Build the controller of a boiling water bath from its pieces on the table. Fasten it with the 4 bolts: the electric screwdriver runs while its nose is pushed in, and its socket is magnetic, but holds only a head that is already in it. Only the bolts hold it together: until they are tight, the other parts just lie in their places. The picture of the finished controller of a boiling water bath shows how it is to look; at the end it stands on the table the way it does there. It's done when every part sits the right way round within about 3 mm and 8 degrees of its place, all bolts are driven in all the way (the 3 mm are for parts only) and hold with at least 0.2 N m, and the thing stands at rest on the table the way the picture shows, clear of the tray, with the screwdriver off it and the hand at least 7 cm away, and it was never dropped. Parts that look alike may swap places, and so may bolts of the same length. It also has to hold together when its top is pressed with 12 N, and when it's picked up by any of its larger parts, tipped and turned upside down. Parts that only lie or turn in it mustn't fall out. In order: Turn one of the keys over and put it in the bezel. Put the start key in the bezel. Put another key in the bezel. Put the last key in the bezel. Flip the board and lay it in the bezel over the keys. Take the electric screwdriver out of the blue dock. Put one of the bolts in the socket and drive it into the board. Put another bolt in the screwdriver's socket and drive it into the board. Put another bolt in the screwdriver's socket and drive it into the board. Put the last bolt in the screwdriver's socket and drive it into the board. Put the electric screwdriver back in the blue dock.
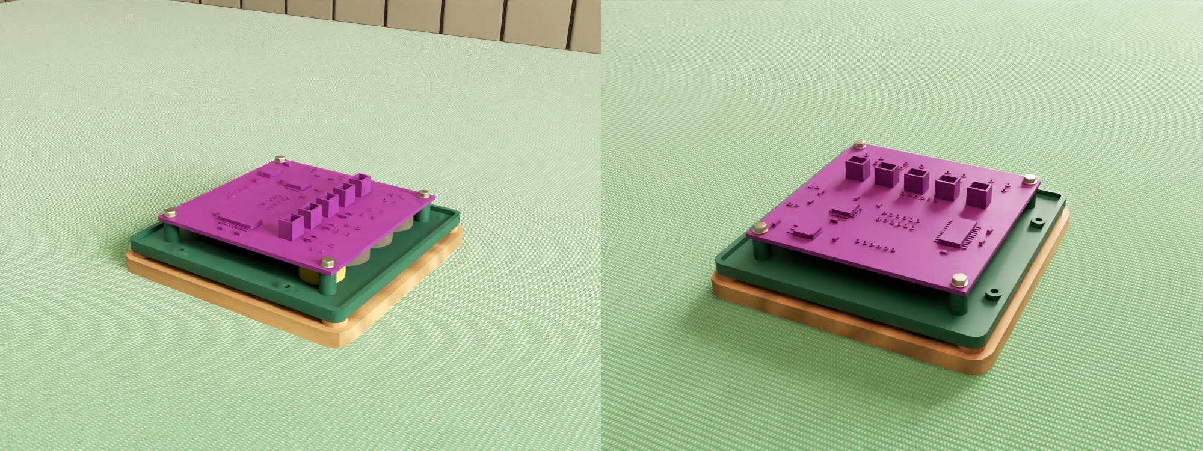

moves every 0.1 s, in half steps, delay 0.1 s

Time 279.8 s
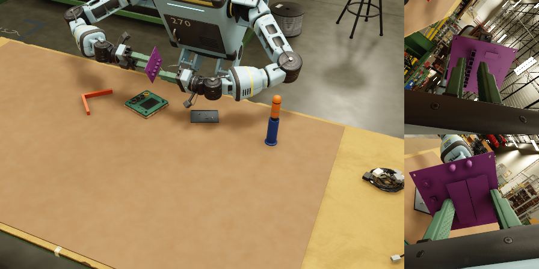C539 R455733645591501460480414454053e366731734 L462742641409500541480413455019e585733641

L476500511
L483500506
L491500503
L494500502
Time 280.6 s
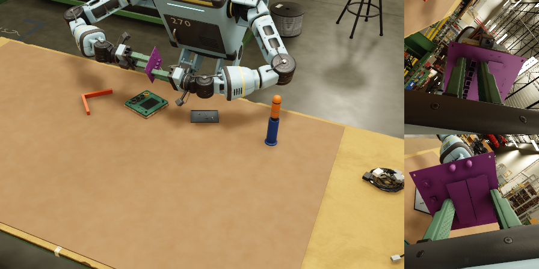C539 R455733645591501460480414454053e366731734 L456742644409500541480413455018e580734640

hold
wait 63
R500498500499500498514
R500498500499500498513
hold
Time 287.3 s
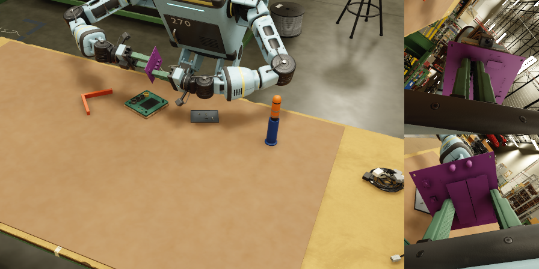C539 R455733645591501460480414454054e366731734 L456742644409499541480413455007e580735640

hold
R498502501
R492500503 L506500498
R484500508 L513502495497500499500
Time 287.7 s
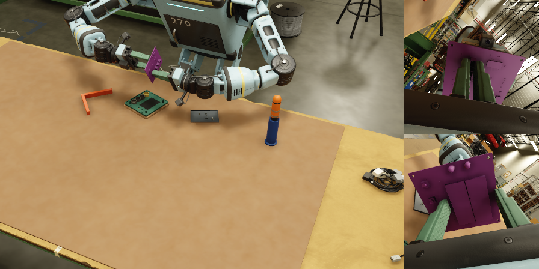C539 R455733645592500460480414454066e366732734 L456743644409499541480413455007e580735640

R471500515e487488524 L523504492487500500500
R459500517501500504500 L525506493475502501500
R447502519506500511500 L521510499462504501500
R440508522511500519500 L512512504452504503500e511474494
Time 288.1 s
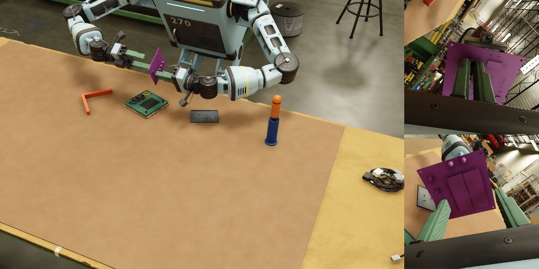C539 R449733648591501459481413454066e363729739 L460744642409503541480409463007e584733641

R430514523518500532500 L503512508444506503500
R420516527524502542500 L495514510439510503500
R414518527529502549500 L491516510437512502500
R411518530530502553500 L489514510435514502500
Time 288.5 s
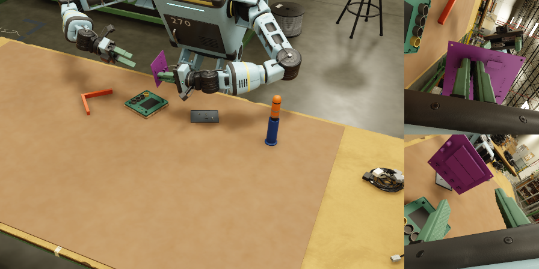C539 R434735653588526460499418443066e358716747 L461746644411518541481402503007e584728639

R404520529531504555500 L489514510435518502500
R396520529531504555500e496440512 L491514510435522502500
R396520529531504555500 L491514510435524502500e477464483
R397518533529504557500 L489512510437528502500
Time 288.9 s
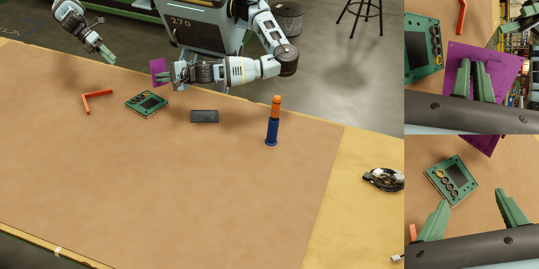C539 R413739660569565469526437426066e356702751 L458750646416537539487415551007e581722635

R401512532529504556500 L488510509439530501500
R401516532529506556500 L491520510442530498500
R404510529526506554500 L489514510442532500500
R410508527525504551500 L489512510444536499500
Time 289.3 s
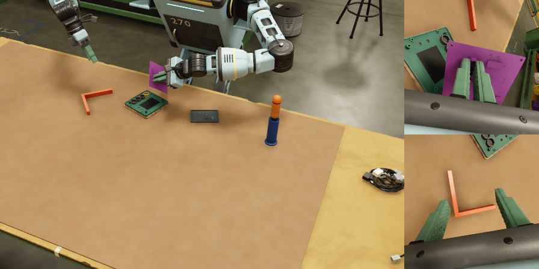C539 R391742667535592483542469415066e357693751 L456753648423554536503448585007e575714632

R423504522521504541500 L490512508446540498500
R440500516516502532500 L490512508445542496500e459468492
R463500509509500520500 L490512508447544496500
R482500504504500511500 L490512508449546495500
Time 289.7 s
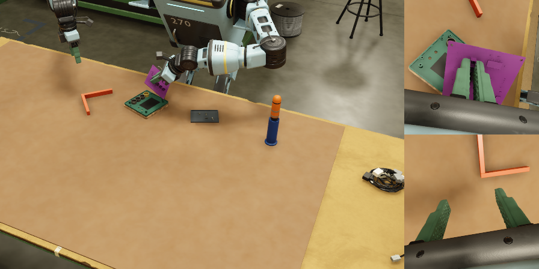C539 R374743672505600497544495410066e358689749 L454755650434569531530486594007e567709630

R492504503504500505500 L492516507453548494500
L492512507453550494500
L492512507455554493500
L491514510459554492500e447472500
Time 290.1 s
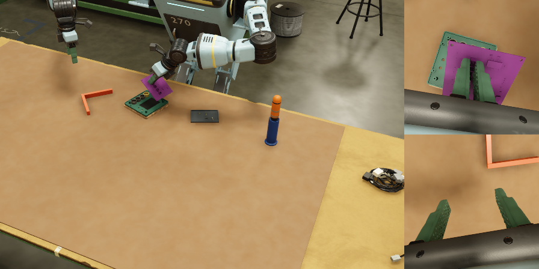C539 R371743672500600500544500410066e358688748 L452758652447581525561517577007e557704629

L493512509462554488500
L495512508464556488500
L494512506466558489500
L493512505468560488500
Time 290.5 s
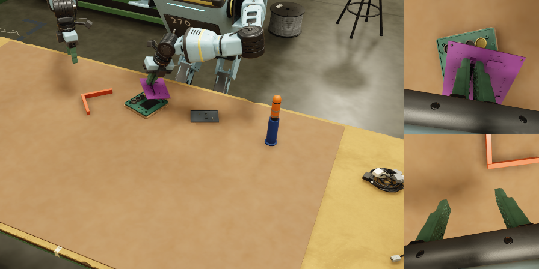C539 R371743672500600500544500410066e358689748 L450761654463591518588528538007e545699630

L493512505471562485500
R500500500 L494514506473562484500
L494516506477562483500
L493516505479562482500e445488518
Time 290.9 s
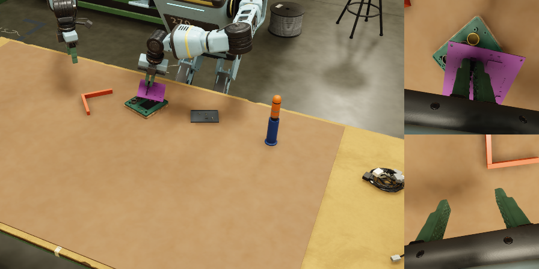C539 R371743672500600500544500410066e358689748 L448764655479597510597522489007e534697632

L495516504483560483500
L497516503485556482500
L498522505488544485500
L495520504492530490500
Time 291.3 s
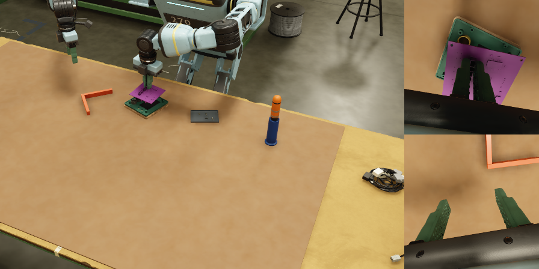C539 R371743672500600500544500410066e358688748 L448768656495600503584506446007e523695635

L497518503
L498512501499504498500
L498506501500502500500
hold
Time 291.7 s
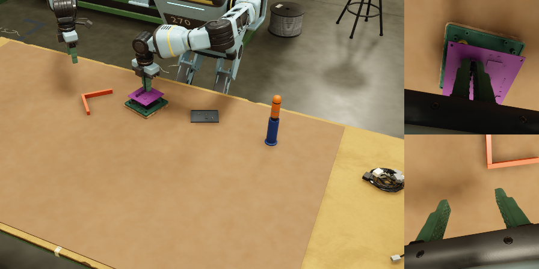C539 R371743672500600500544500410066e358688748 L447771657500600500576500435007e519697637

hold
hold
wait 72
L500504500
L502508499
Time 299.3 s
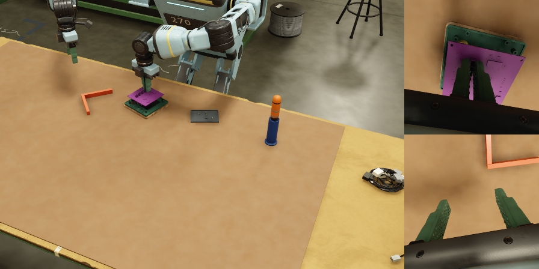C539 R371743672500600500544500410066e358688748 L447772657500600500575500434007e519697637

L502510499
L502510499
L499510498
L499510498499502503500
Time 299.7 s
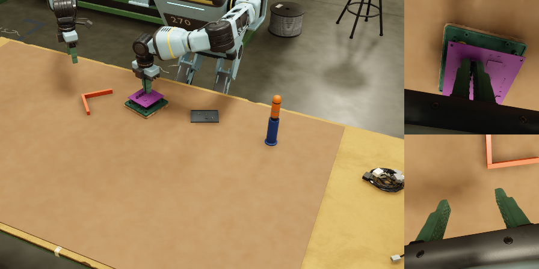C539 R371743672500600500544500410066e358688748 L447774657500600500575500434007e519698637

L500510500
L502510499
L500508500
L500506500
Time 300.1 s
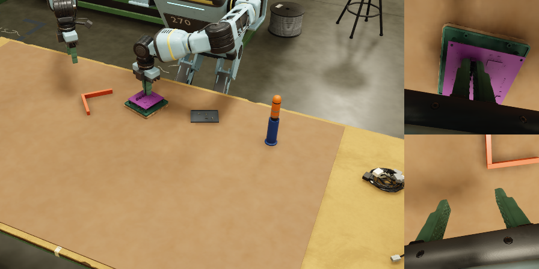C539 R371743672500600500544500410066e358688748 L447776657499600500575501434007e519699637

L500506500
L500506500
L500506500
L498504501
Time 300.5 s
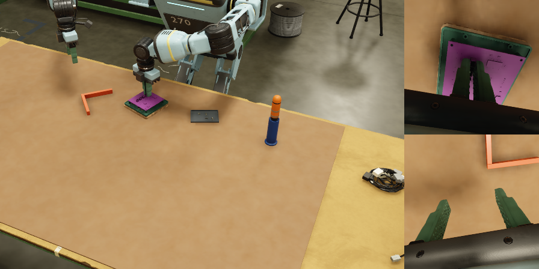C539 R371743672500600500544500410066e358688748 L447777657499600500575501434007e519700637

L498502501
hold
hold
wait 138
L500500500500500500514
